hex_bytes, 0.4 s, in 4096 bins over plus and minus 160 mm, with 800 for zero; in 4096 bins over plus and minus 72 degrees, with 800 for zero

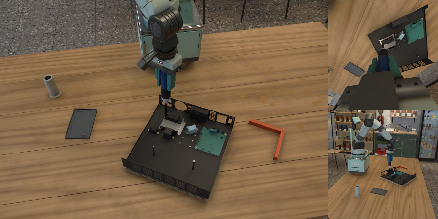R -10 663 672, -1 100 -1, 80 1 -60, 32. Camera 892, -2 76 64, 100 2 0

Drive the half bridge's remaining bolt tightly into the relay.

7F67F377D800800800FD8
